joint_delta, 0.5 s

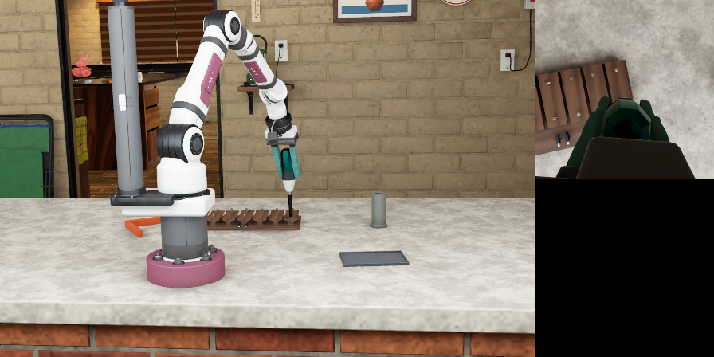R joints 24 30 102 -6 32 -19, 452 -193 146, 33 -13 -93, -25 -97 4, 33. Camera -1460 -347 487, 98 11 -18, 11 -99 -2

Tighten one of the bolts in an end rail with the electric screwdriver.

R493506504483487525467
